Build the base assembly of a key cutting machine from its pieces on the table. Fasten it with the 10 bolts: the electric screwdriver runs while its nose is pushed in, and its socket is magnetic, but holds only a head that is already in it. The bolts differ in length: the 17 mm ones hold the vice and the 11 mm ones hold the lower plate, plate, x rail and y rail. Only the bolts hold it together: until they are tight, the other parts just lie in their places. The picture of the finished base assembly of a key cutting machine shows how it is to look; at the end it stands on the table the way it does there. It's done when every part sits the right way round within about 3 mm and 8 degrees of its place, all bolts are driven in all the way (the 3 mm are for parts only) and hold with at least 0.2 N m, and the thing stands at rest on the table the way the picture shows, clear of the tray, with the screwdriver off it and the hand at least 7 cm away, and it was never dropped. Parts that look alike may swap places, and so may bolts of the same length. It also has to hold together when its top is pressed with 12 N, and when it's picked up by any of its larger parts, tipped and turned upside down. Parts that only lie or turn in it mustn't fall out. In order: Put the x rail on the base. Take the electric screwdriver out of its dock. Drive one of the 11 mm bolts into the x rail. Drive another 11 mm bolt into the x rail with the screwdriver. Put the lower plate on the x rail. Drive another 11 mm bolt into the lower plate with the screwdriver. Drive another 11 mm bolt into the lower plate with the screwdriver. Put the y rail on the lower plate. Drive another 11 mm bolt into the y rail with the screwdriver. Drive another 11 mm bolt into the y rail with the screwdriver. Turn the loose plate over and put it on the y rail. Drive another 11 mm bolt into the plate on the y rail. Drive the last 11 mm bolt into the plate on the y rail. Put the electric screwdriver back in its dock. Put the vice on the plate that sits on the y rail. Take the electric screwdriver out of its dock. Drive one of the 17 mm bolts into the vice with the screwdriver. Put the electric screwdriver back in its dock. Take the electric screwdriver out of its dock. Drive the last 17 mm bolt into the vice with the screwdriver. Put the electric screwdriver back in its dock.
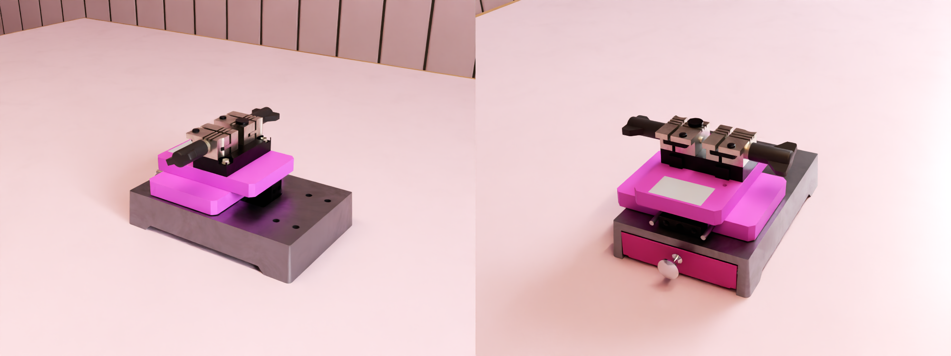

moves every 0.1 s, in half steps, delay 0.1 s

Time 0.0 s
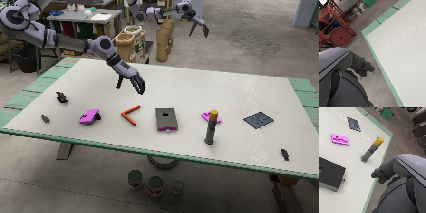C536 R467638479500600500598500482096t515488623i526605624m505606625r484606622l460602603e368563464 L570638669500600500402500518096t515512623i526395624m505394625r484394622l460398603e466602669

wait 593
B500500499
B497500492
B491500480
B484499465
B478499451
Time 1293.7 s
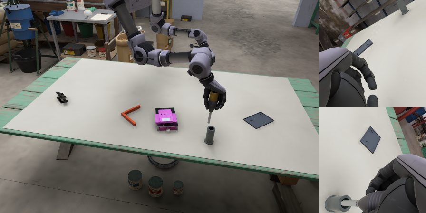C536 R562656468495595471591517538024t514525624i522564625m505564625r488559622l469559609e480614520 L581678615507598484461518590000t515465608i522442609m505457574r489460566l473462559e496624675

R513498493
Ri499482493
Ri499482493
Ri499482493
R500498500500502498500i499482493
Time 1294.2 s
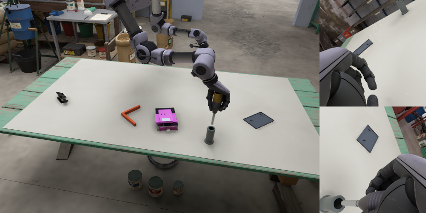C536 R565656466495595470591516538024t514525624i522564625m505564625r488559622l469559609e484611518 L581678615507598484461517590000t515465608i522442609m505457574r489460566l473462559e496624675

Ri499482493
Ri499482493
hold
hold
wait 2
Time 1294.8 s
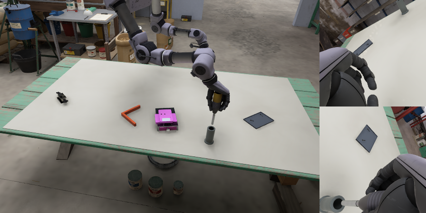C536 R564656466496595470592516537024t514525624i522564625m505564625r488559622l469559609e483612518 L581678615507598484461518590000t515465608i522442609m505457574r489460566l473462559e496624675

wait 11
Ri499482493
Ri499482493
Ri499482493
hold
hold
hold
Ri499482493
Ri499482493
Ri499482493
Ri499482493
Ri499482493
hold
hold
hold
hold
hold
R502502500
R502508500
R502516500499500502500
R500526500
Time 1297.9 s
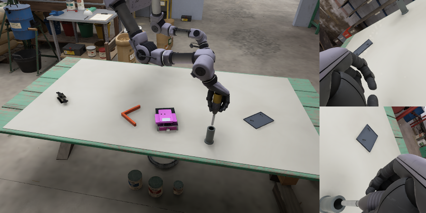C536 R565657466495595470592516537024t514525624i522564625m505564625r488559622l469559609e483611518 L581678615507598484461518590000t515465608i522442609m505457574r489460566l473462559e496624675

R502534500
R500538498
R501542498
R502546500
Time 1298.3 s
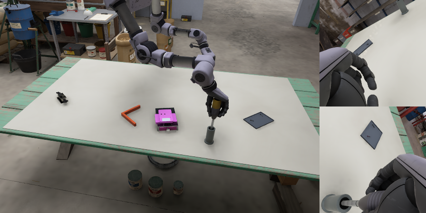C536 R565666466494595470591517537024t514526624i522564625m505564625r488559622l469559609e484611519 L581678615507598484461518590000t515465608i522442609m505457574r489460566l473462559e496624675

R502546501
R502542500
R502538500
R500534500
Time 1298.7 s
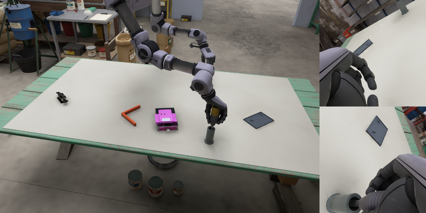C536 R565676466494595470591517537024t514526624i522564625m505564625r488559622l469559609e485610519 L581678615507598484461517590000t515465608i522442609m505457574r489460566l473462559e496624675

R498524500
R500514500
R500506498
R502500500
